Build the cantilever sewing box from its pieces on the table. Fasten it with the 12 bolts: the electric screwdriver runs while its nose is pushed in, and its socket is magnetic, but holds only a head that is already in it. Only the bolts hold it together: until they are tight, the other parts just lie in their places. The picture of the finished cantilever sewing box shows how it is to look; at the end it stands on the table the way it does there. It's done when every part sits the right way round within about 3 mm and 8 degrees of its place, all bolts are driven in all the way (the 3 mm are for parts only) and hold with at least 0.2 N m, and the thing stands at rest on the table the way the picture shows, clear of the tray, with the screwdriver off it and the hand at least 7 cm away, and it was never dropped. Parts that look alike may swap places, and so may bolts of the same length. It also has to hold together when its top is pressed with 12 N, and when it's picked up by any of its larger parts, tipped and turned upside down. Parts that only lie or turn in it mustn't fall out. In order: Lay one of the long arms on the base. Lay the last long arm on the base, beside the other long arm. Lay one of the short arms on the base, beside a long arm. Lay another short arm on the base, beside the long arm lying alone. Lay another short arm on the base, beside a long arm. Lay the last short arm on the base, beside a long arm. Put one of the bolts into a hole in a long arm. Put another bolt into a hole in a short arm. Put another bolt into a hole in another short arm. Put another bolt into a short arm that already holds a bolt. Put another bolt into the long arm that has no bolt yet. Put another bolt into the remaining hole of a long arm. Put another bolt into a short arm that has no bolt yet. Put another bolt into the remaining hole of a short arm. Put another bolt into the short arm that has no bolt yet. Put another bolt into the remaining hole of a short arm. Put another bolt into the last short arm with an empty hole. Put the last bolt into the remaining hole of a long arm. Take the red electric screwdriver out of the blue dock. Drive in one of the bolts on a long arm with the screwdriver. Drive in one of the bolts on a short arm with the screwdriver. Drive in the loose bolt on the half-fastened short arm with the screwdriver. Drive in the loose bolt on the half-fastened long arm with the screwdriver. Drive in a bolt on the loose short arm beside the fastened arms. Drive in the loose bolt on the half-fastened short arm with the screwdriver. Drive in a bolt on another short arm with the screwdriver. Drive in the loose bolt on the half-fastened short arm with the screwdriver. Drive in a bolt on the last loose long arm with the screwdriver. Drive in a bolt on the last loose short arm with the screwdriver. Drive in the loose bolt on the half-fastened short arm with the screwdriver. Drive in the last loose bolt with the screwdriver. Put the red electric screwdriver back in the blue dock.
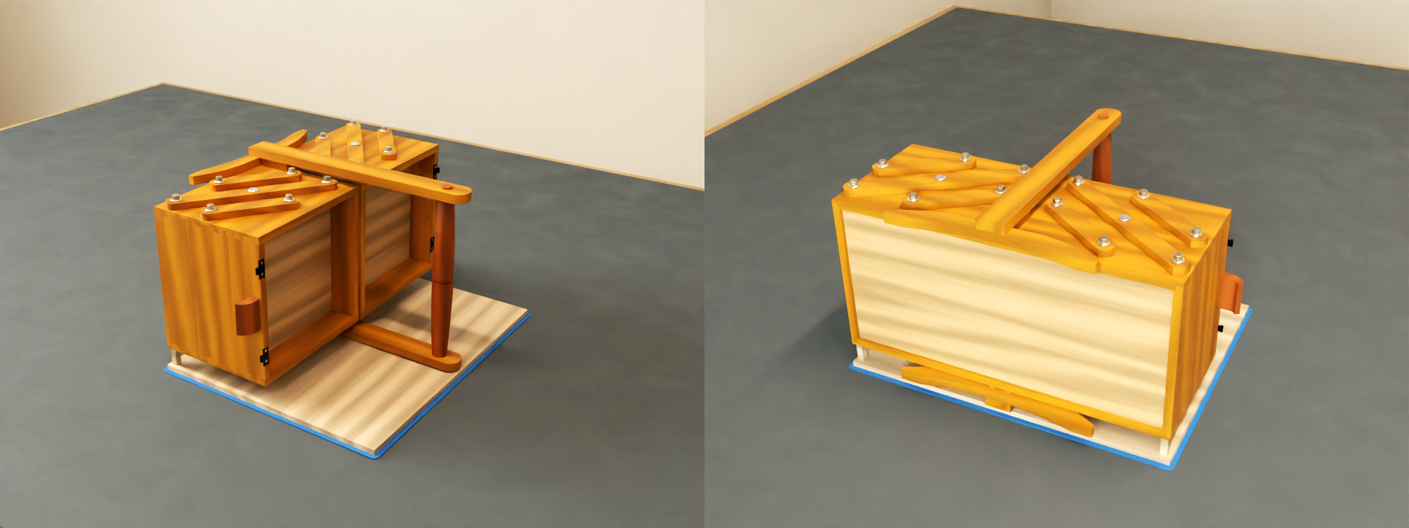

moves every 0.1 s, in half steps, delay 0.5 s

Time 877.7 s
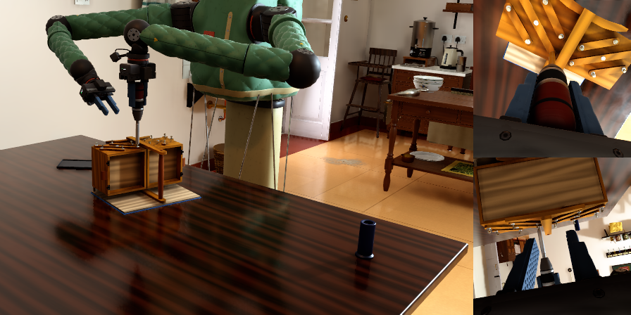C516 R395603728560556443569500573033e311542872 L424587683499600500561500579035e549548673

hold
hold
hold
hold
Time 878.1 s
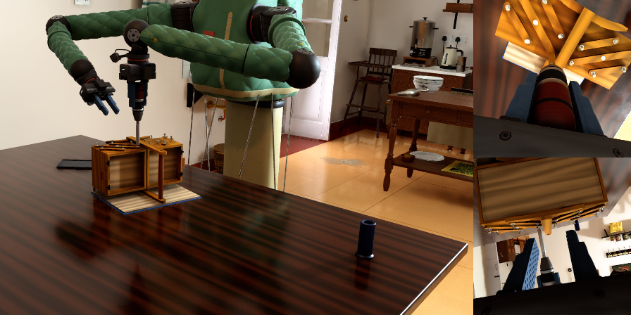C516 R395603728560556443569500573033e311542872 L424587683500600500561500579035e549548673

hold
hold
hold
hold
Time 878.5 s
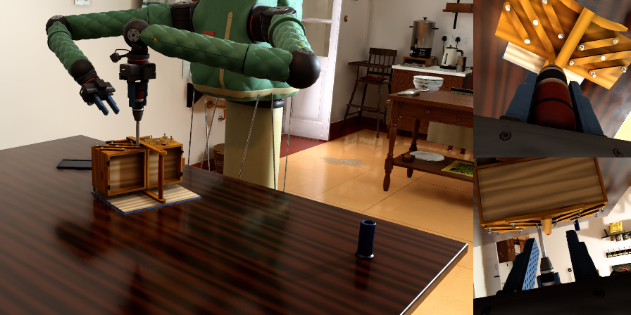C516 R395603728560556443569500573033e311542872 L424587683500600500561500579035e549548673

hold
hold
hold
hold
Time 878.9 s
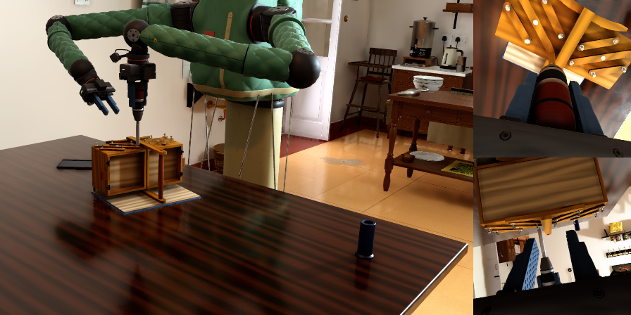C516 R395603728560556443569500573033e311542872 L424587683500600500561500579035e549548673

hold
hold
hold
hold
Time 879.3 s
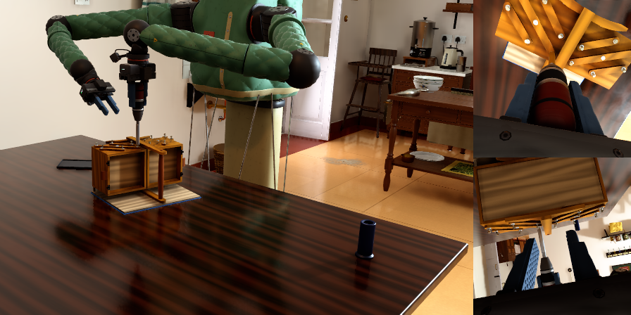C516 R395603728560556443569500573033e311542872 L424587683500600500561500579035e549548673

hold
hold
hold
hold
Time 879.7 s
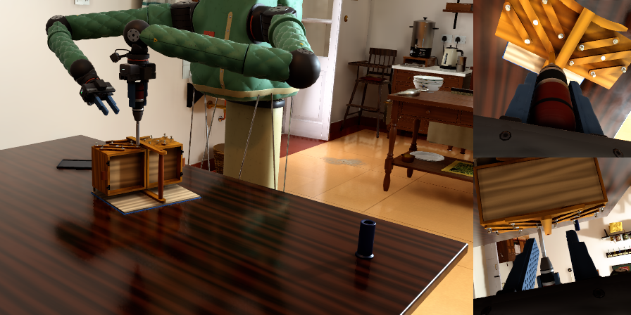C516 R395603728560556443569500573033e311542872 L424587683500600500561500579035e549548673

hold
hold
hold
hold
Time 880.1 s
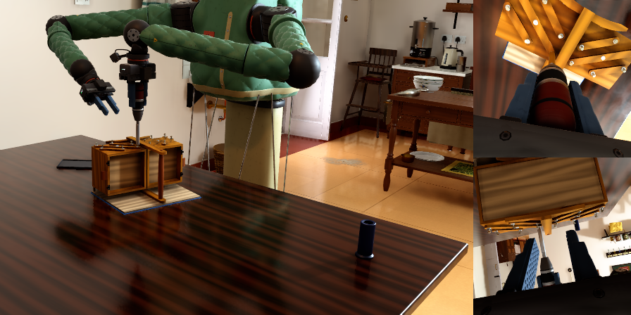C516 R395603728560556443569500573033e311542872 L424587683500600500561500579035e549548673

hold
hold
hold
hold
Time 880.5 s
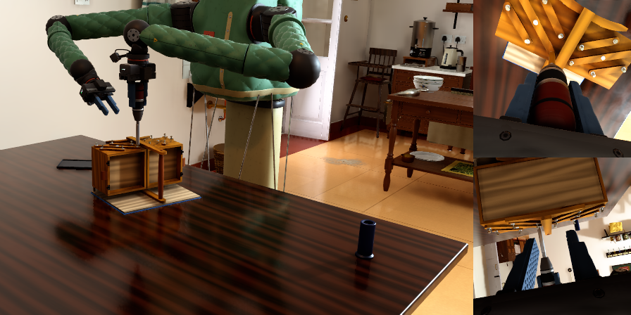C516 R395603728560556443569500573033e311542872 L424587683500600500561500579035e549548673

hold
hold
hold
hold
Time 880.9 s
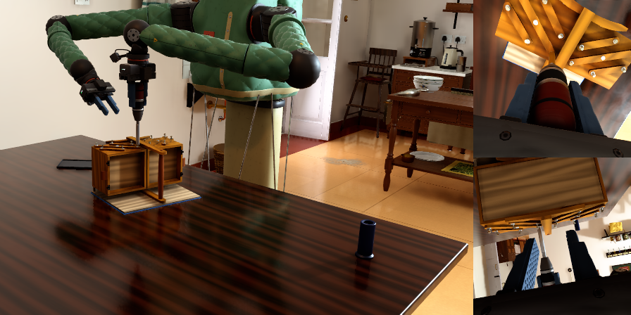C516 R395603728560556443569500573033e311542872 L424587683500600500561500579035e549548673

hold
hold
hold
hold
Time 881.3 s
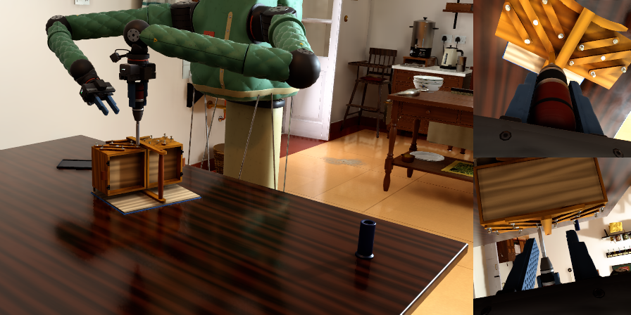C516 R395603728560556443569500573033e311542872 L424587683500600500561500579035e549548673

hold
hold
hold
hold
hold
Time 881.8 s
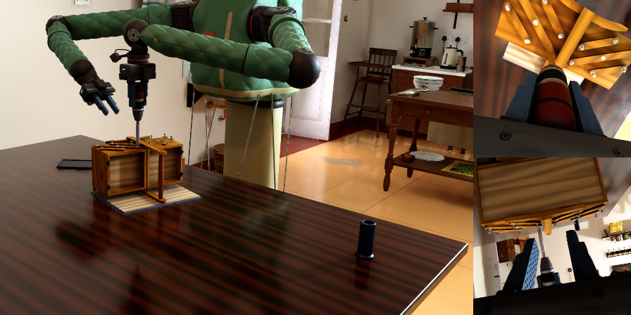C516 R395603728560556443569500573033e311542872 L424587683500600500561500579035e549548673

hold
hold
hold
hold
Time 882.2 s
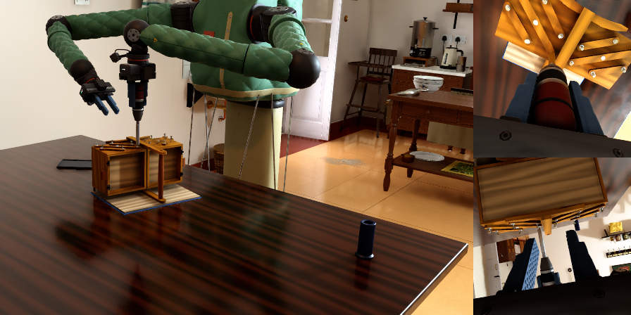C516 R395603728560556443569500573033e311542872 L424587683500600500561500579035e549548673

hold
hold
hold
hold
hold
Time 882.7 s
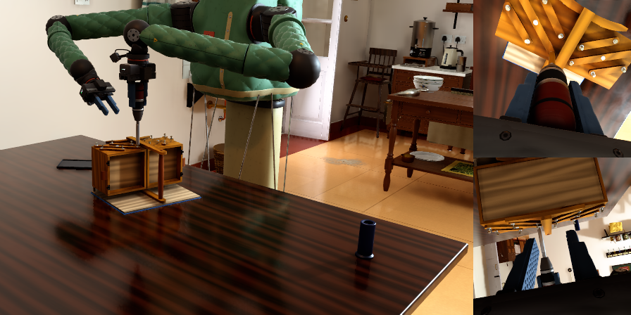C516 R395603728560556443569500573033e311542872 L424587683500600500561500579035e549548673

hold
hold
hold
hold
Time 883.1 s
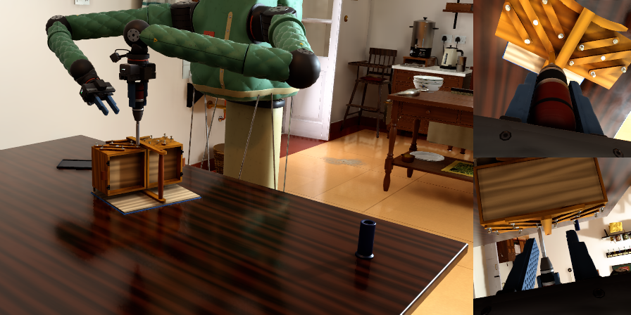C516 R395603728560556443569500573033e311542872 L424587683500600500561500579035e549548673

hold
hold
hold
hold
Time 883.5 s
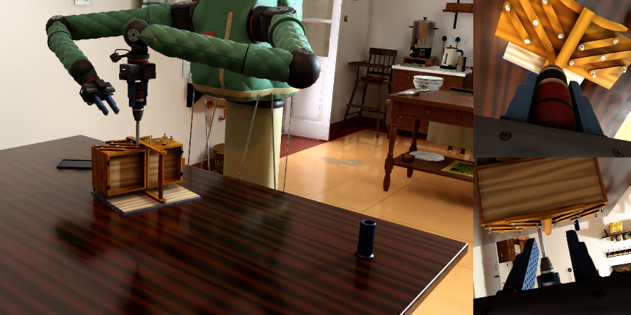C516 R395603728560556443569500573033e311542872 L424587683500600500561500579035e549548673

hold
hold
hold
hold
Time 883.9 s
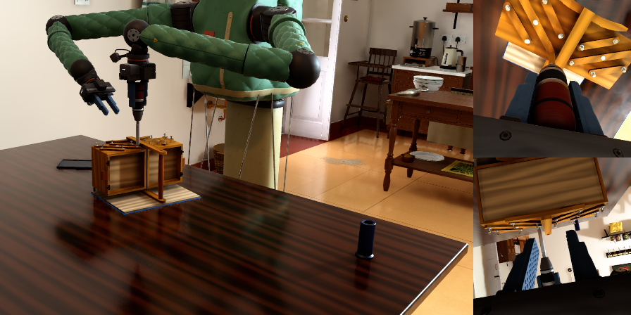C516 R395603728560556443569500573033e311542872 L424587683500600500561500579035e549548673

hold
hold
hold
hold
hold
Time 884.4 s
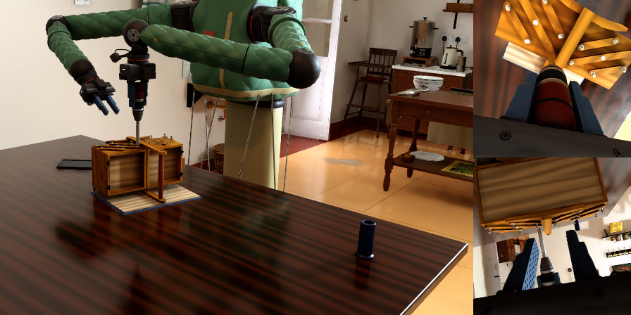C516 R395603728560556443569500573033e311542872 L424587683500600500561500579035e549548673

hold
hold
hold
hold
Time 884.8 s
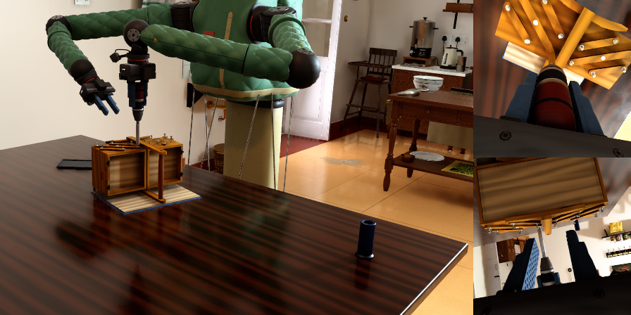C516 R395603728560556443569500573033e311542872 L424587683500600500561500579035e549548673

hold
hold
hold
hold
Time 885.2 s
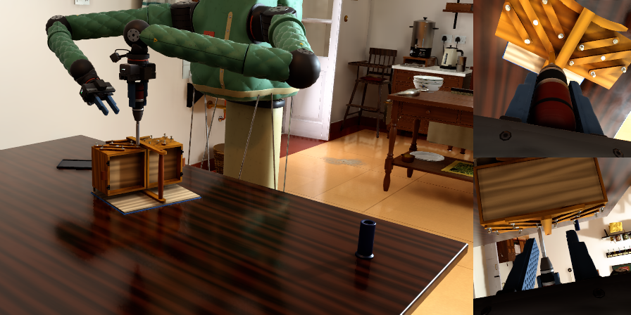C516 R395603728560556443569500573033e311542872 L424587683500600500561500579035e549548673

hold
hold
hold
hold
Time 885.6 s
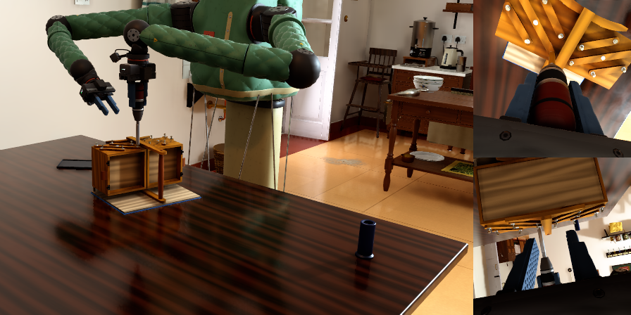C516 R395603728560556443569500573033e311542872 L424587683500600500561500579035e549548673

hold
hold
hold
hold
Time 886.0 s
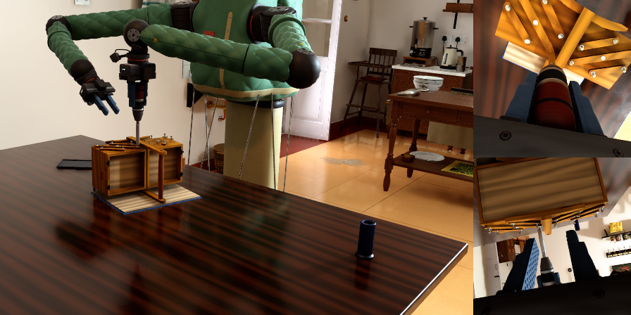C516 R395603728560556443569500573033e311542872 L424587683500600500561500579035e549548673

hold
hold
hold
hold
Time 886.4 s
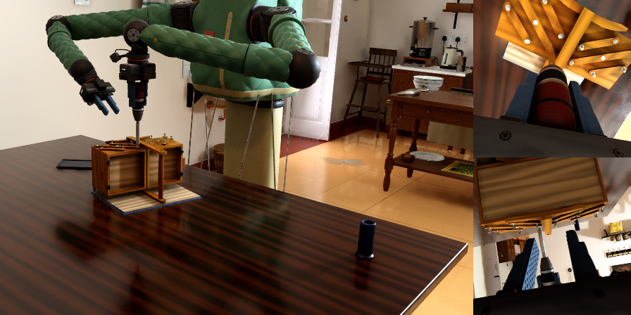C516 R395603728560556443569500573033e311542872 L424587683500600500561500579035e549548673

hold
hold
hold
hold
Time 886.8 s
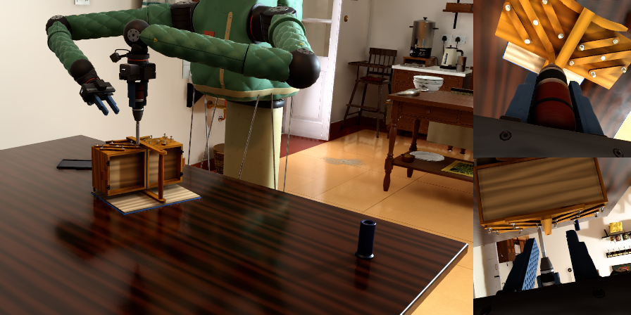C516 R395603728560556443569500573033e311542872 L424587683500600500561500579035e549548673

hold
hold
hold
hold
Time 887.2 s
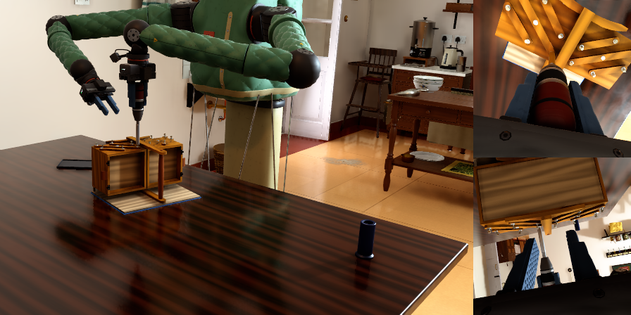C516 R395603728560556443569500573033e311542872 L424587683500600500561500579035e549548673

hold
hold
hold
hold
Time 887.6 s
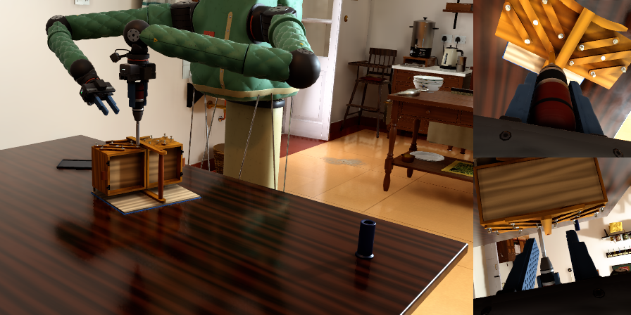C516 R395603728560556443569500573033e311542872 L424587683500600500561500579035e549548673

hold
hold
hold
hold
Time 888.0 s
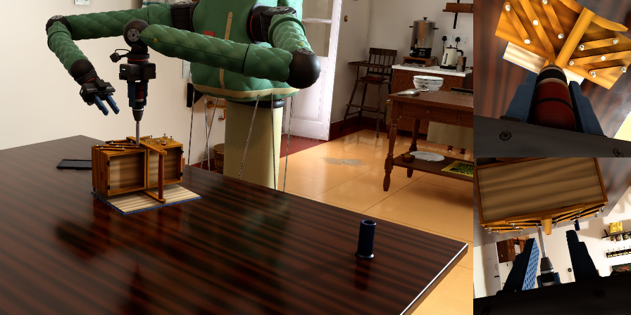C516 R395603728560556443569500573033e311542872 L424587683500600500561500579035e549548673

hold
hold
hold
hold
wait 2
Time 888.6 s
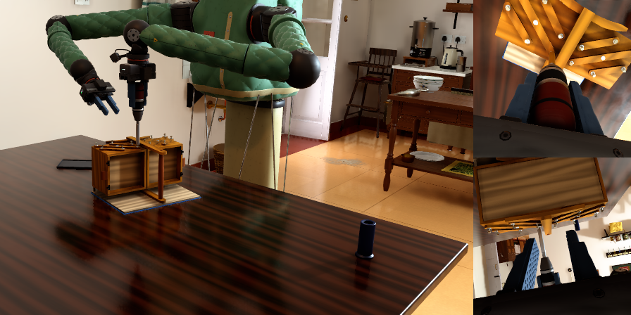C516 R395603728560556443569500573033e311542872 L424587683500600500561500579035e549548673

hold
hold
hold
hold
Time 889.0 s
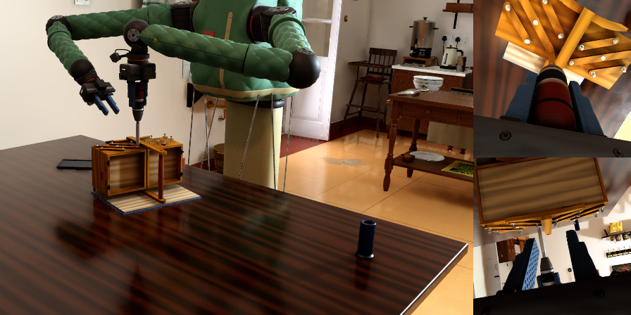C516 R395603728560556443569500573033e311542872 L424587683500600500561500579035e549548673

hold
hold
hold
L502502502
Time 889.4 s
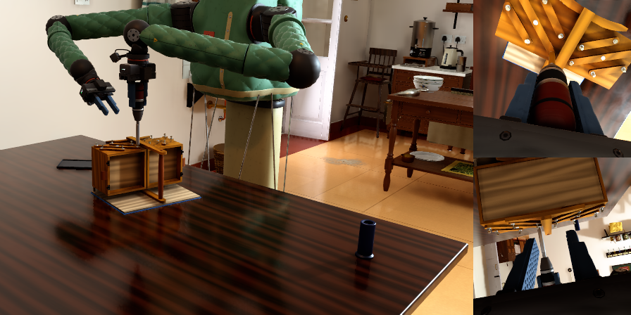C516 R395603728560556443569500573033e311542872 L424587683500600500561500579035e549548673

hold
L502504502
L504504502
hold
L502502504
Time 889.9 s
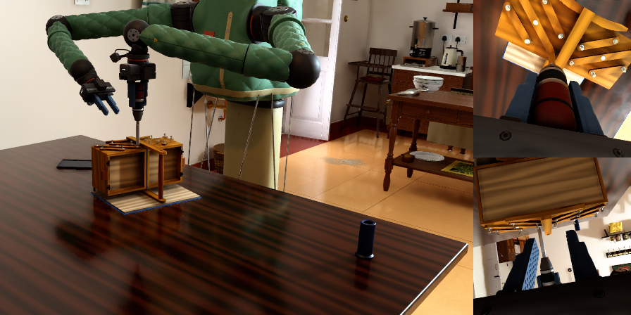C516 R395603728560556443569500573033e311542872 L424587683500600500561500579035e549548673

L502504504
hold
L500504502
hold
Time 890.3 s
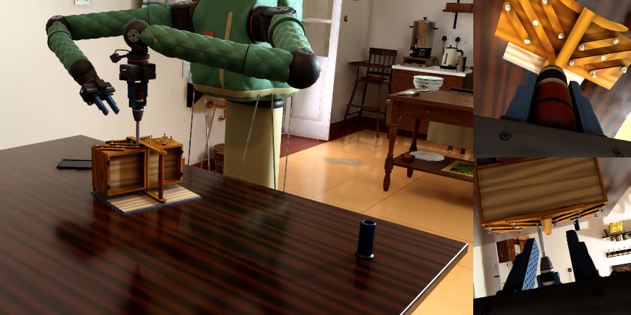C516 R395603728560556443569500573033e311542872 L424587683500600500561500579035e549549673

L500504500
L502504500
hold
L504504502
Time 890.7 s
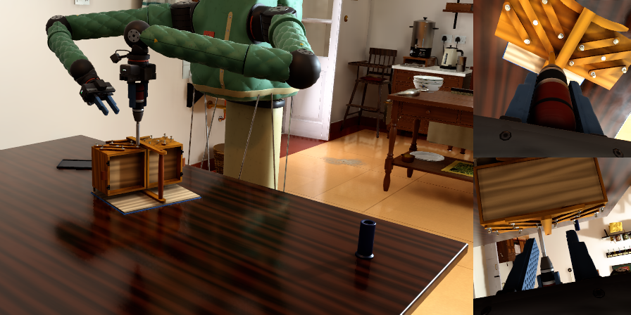C516 R395603728560556443569500573033e311542872 L424587683500600500561500579035e549549673

hold
L504502502
hold
L502504504
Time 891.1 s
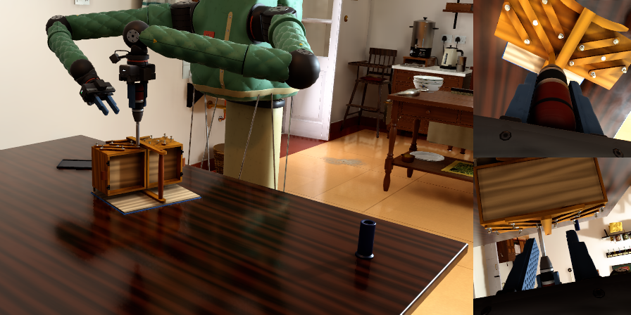C516 R395603728560556443569500573033e311542872 L424587683500600501561499579035e549549673

hold
L502504502
hold
hold
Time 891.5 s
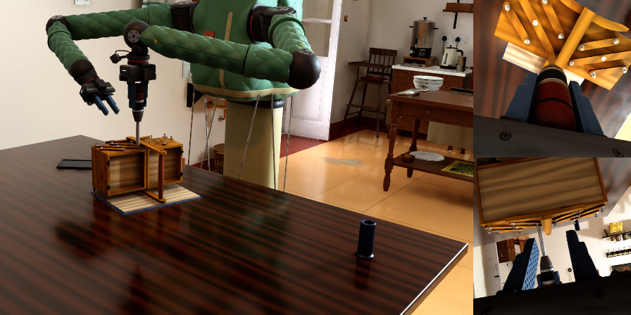C516 R395603728560556443569500573033e311542872 L424588683500600501561500579035e549549673

hold
L502504502
hold
hold
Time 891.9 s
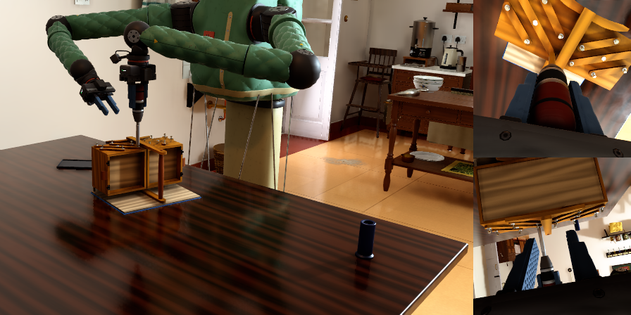C516 R395603728560556443569500573033e311542872 L424588683500600500561500579035e549549673

L502504502
hold
hold
L502504500
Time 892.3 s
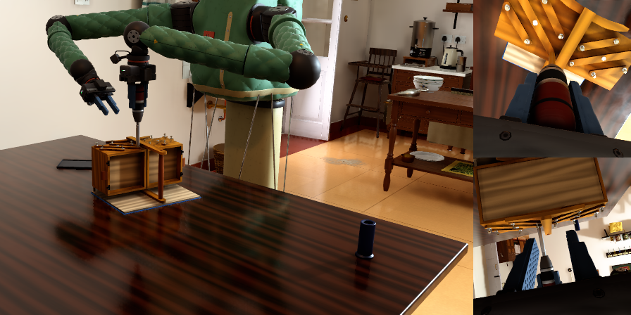C516 R395603728560556443569500573033e311542872 L424588683500600500561500579035e549549673

hold
L502504502
hold
L504506502
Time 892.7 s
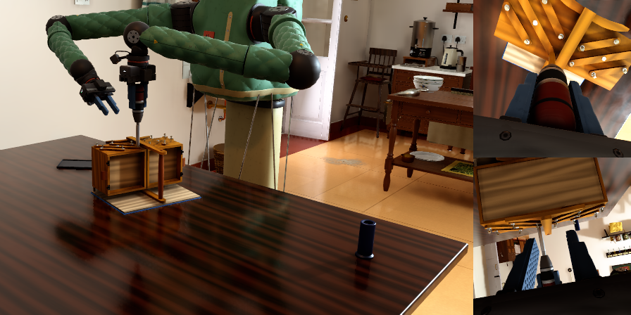C516 R395603728560556443569500573033e311542872 L424588683500600500561500579035e549549673

hold
hold
hold
L502504502
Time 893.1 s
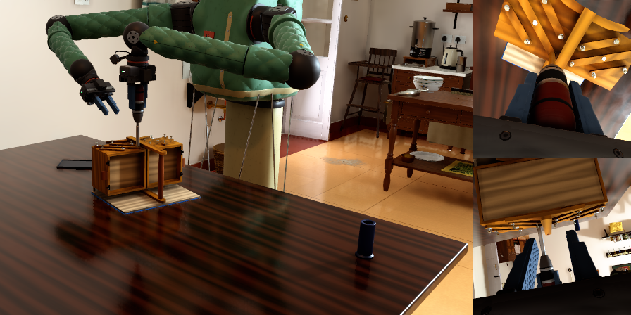C516 R395603728560556443569500573033e311542872 L424588683500600501561499579035e549549673

hold
hold
L502504502
hold
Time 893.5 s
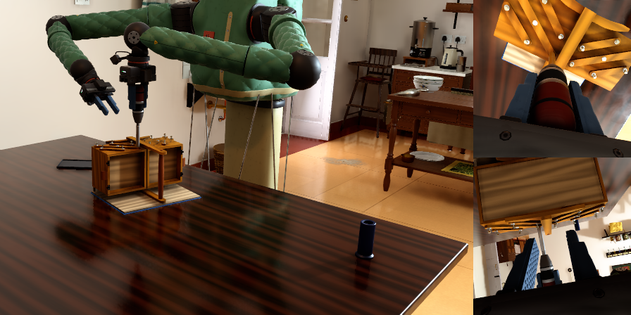C516 R395603728560556443569500573033e311542872 L424588683499600501561500579035e549549673

hold
L502504502
hold
L502504502
